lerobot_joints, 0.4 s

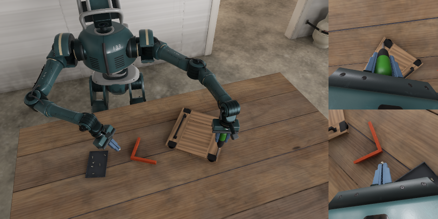R joints 72 22 -82 87 -100 61 1, 510 31 838, 13 49 -86, 88 -46 -13, 2. L joints 90 47 -84 35 -95 93 -20, 564 526 922, 0 0 -100, -13 -99 0, 32. Torso joints 334. Base. Camera 1207 192 1847, -68 7 -73, 10 100 0
{"right_j1.pos": 72.1, "right_j2.pos": 22.4, "right_j3.pos": -81.6, "right_j4.pos": 86.9, "right_j5.pos": -99.8, "right_j6.pos": 60.6, "right_j7.pos": 1.2, "right_grip.pos": 2, "left_j1.pos": 90.2, "left_j2.pos": 47.1, "left_j3.pos": -83.8, "left_j4.pos": 34.9, "left_j5.pos": -95.0, "left_j6.pos": 93.4, "left_j7.pos": -19.8, "left_grip.pos": 29, "t1.pos": 333.8, "forward.pos": 0.0, "left.pos": 0.0, "turn_left.pos": 0.0}

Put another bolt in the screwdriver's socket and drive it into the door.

{"right_j1.pos": 70.9, "right_j2.pos": 22.2, "right_j3.pos": -81.5, "right_j4.pos": 86.5, "right_j5.pos": -99.6, "right_j6.pos": 56.8, "right_j7.pos": -12.5, "right_grip.pos": 0, "left_j1.pos": 89.5, "left_j2.pos": 46.9, "left_j3.pos": -83.8, "left_j4.pos": 34.4, "left_j5.pos": -94.8, "left_j6.pos": 92.8, "left_j7.pos": -20.2, "left_grip.pos": 0, "t1.pos": 333.4, "forward.pos": 0.0, "left.pos": -0.1, "turn_left.pos": 0.0}
